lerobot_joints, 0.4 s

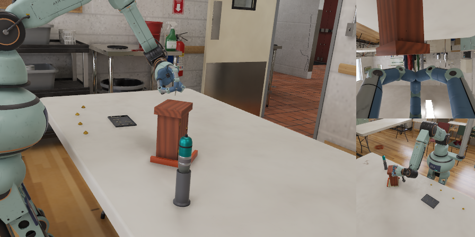R joints -3 52 90 -71 78 88, 525 -208 232, -10 -93 -36, 81 -28 51, 1, tips 0 -8 132, 7 4 132, -7 4 132. Torso joints 321. Base. Camera -101 -1245 494, 50 81 -29, 86 -51 6
{"j1.pos": -2.6, "j2.pos": 52.1, "j3.pos": 89.8, "j4.pos": -71.3, "j5.pos": 77.6, "j6.pos": 88.4, "grip.pos": 0, "thumb_x.pos": 0.0, "thumb_y.pos": -8.2, "thumb_z.pos": 131.8, "index_x.pos": 7.3, "index_y.pos": 3.8, "index_z.pos": 131.9, "middle_x.pos": -7.3, "middle_y.pos": 4.0, "middle_z.pos": 132.0, "t1.pos": 320.5, "forward.pos": 0.0, "left.pos": 0.0, "turn_left.pos": 0.0}

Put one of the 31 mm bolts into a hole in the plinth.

{"j1.pos": 1.5, "j2.pos": 56.8, "j3.pos": 86.6, "j4.pos": -80.2, "j5.pos": 83.3, "j6.pos": 81.2, "grip.pos": 0, "thumb_x.pos": 0.0, "thumb_y.pos": -4.5, "thumb_z.pos": 129.5, "index_x.pos": 1.3, "index_y.pos": -0.2, "index_z.pos": 125.9, "middle_x.pos": -3.3, "middle_y.pos": 1.9, "middle_z.pos": 129.9, "t1.pos": 320.5, "forward.pos": 0.0, "left.pos": -0.3, "turn_left.pos": 0.0}
